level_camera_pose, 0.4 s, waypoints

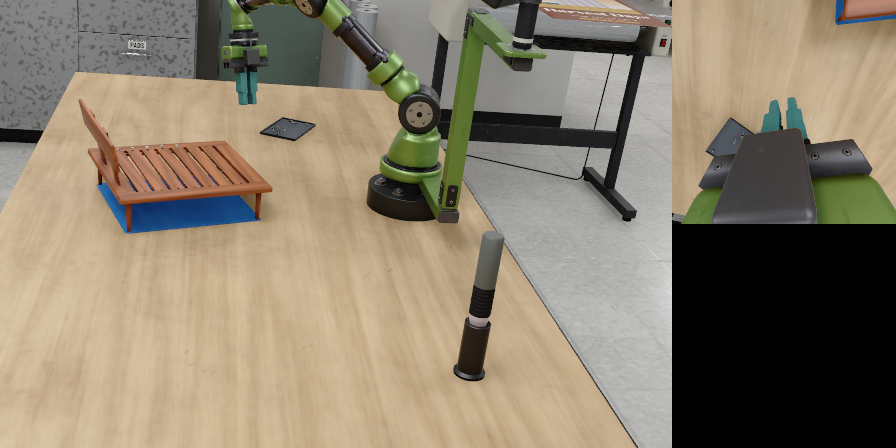R -146 617 2081, 14 97 -22, -85 1 -52, 12. Camera 748, 4 40 92, 100 -10 0
R464654770514597478415501448012

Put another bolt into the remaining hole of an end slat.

R475658795505588453401500489012
